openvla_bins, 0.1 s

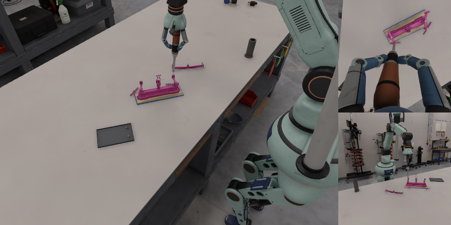R 22 -288 1087, -2 67 74, -79 -47 40, 22, tips 0 -26 145, 14 6 143, -14 7 143. Base. Camera 836, -1 -69 -73

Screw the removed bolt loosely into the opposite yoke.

128 128 128 129 111 109 12 128 128 128 128 128 128 128 128 128 128 128 128
